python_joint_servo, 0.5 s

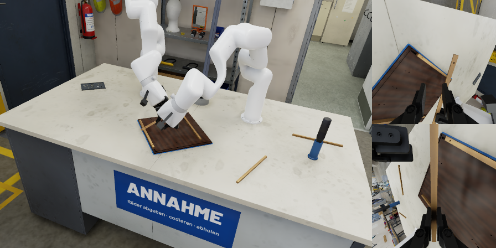R joints 84 -7 -53 148 82 24 -29, 418 -63 128, 17 66 -73, -20 -70 -68, 9. L joints 31 27 -6 101 47 56 -7, 547 -20 138, -15 -55 -82, -1 -83 56, 30. Camera 1533 414 805, -81 -26 -52, -35 93 7
right.servo_j([1.458, -0.117, -0.923, 2.581, 1.426, 0.422, -0.500])
right.gripper.move(0.009)
left.servo_j([0.536, 0.479, -0.113, 1.760, 0.827, 0.973, -0.123])
left.gripper.move(0.030)

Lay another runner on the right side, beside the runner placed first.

right.servo_j([1.510, 0.056, -0.857, 2.459, 1.638, 0.480, -0.542])
right.gripper.move(0.000)
left.servo_j([0.383, 0.351, -0.071, 1.948, 0.980, 1.061, -0.547])
